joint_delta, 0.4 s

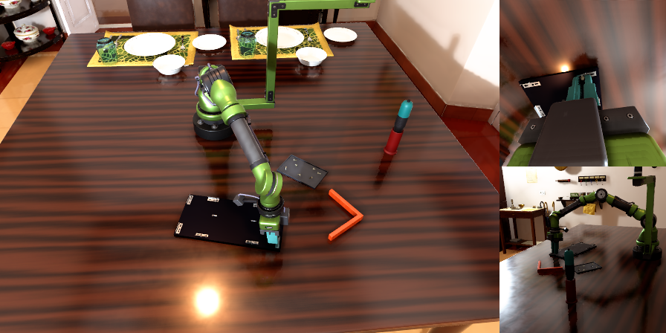R joints -3 58 21 63 -34 70 -73, 547 155 25, 3 9 -100, 97 -26 0, 10. Camera 1111 41 865, -71 6 -70, 9 100 0

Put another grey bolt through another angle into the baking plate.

R499494500502499501501550
